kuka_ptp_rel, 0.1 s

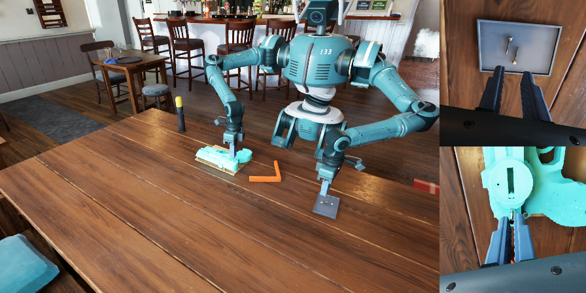R joints 87 32 -109 89 -94 69 138, 491 -152 846, 2 0 -100, -98 -19 -2, 6. L joints 63 46 -79 91 -108 82 -47, 481 242 825, -1 0 -100, 100 -2 -1, 22. Torso joints 406. Base. Camera 1279 373 1443, -69 -52 -51, -59 80 -3

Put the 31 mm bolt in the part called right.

R: PTP_REL {A1 -0.12, A2 0.04, A3 -0.06, A4 -0.04, A5 -0.07, A6 -0.15, A7 -0.04}
R: GRIP(0.0)
L: PTP_REL {A1 0.03, A2 -0.03, A3 -0.01, A4 0.03, A5 -0.01, A6 0.06, A7 0.06}
